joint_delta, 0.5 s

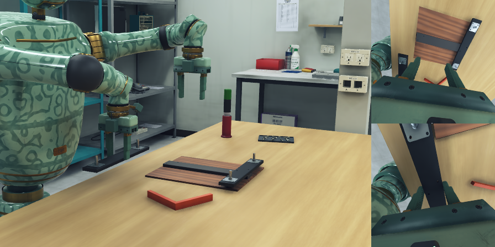R joints 97 -5 -104 107 111 -93 50, 308 84 95, 0 0 -100, 100 2 0, 47. L joints 115 66 -94 116 140 -119 3, 440 311 258, 0 0 -100, 100 4 0, 62. Torso joints 273. Base. Camera 1165 -1198 502, -43 88 -20, 89 45 2

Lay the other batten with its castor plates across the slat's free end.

R501499501500501499500490 L500501500500500500499500 B500528500
